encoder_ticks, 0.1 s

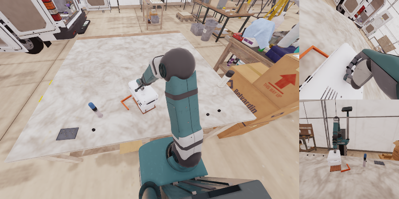R joints -13 27 115 -3 -8, 603 135 212, 8 -7 -99, 94 34 5, 0, tips 18 40 105, 19 55 106, 7 45 63. Torso joints 663. Base. Camera 12 161 846, 59 -10 -80, -17 -99 0
1901,2356,3357,2019,1952,0,18,40,105,19,55,106,7,45,63,663,0,0,2048

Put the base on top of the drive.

1905,2363,3349,2028,1950,0,21,51,101,22,41,94,7,45,63,663,0,0,2048
